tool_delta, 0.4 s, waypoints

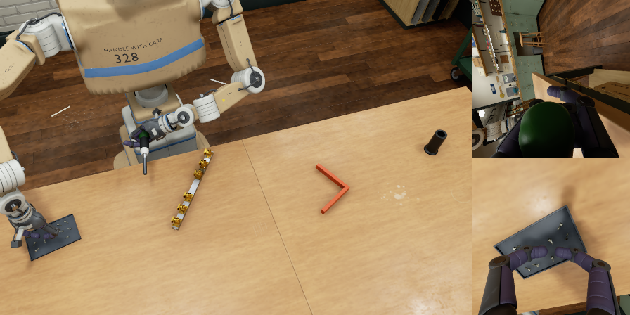R -566 1108 508, 0 100 0, -100 0 4, 10, tips 0 -14 130, 0 13 130. L -362 1063 832, -89 43 -14, 42 90 7, 0, tips 0 2 140, 0 19 71. Base. Camera 1131, 1 81 59, 100 -1 0

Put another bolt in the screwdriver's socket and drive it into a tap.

R503500509500500455498t500501500i500499501 L500500500499500500500t500494498i499470449 B500500500
